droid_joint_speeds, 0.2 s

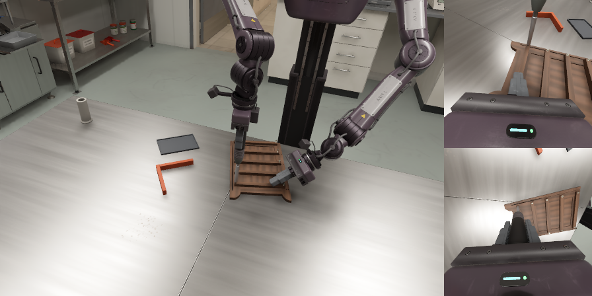R joints 87 13 -117 57 -64 12 38, 585 -134 951, 0 -1 -100, -99 -16 0, 31. L joints 43 19 -95 50 0 15 -128, 548 -15 795, 41 -72 -56, -87 -49 0, 0. Torso joints 877. Base. Camera 1320 39 1490, -76 -23 -60, -32 95 4

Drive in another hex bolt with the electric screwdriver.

[0.00, 0.00, 0.00, 0.00, 0.00, 0.00, 0.00, 1.00, 0.00, 0.00, 0.00, 0.00, 0.00, 0.00, 0.00, 1.00, 0.000, 0.000, 0.000, 0.00]
